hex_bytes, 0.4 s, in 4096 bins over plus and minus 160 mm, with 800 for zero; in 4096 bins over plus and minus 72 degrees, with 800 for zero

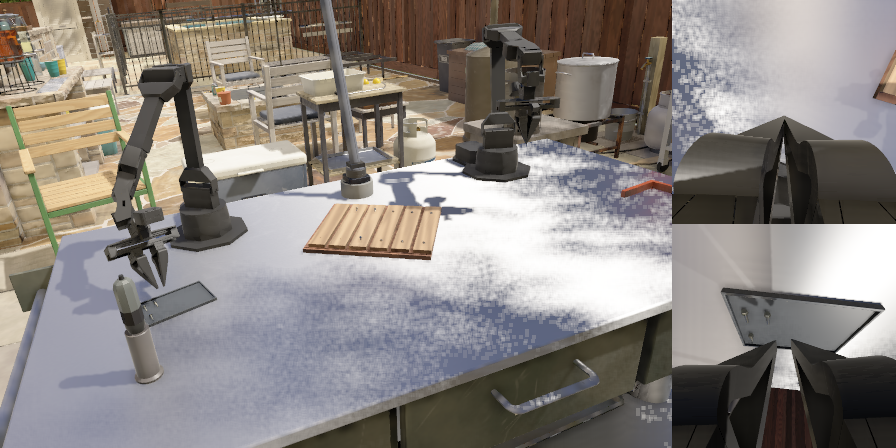R -413 524 930, 36 81 -46, 71 8 70, 13. L 468 386 1309, -1 100 -9, -100 0 6, 0. Camera 574, -3 41 91, 100 8 0

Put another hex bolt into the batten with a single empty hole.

8D574984781C819905CD9800800800800800800FFF
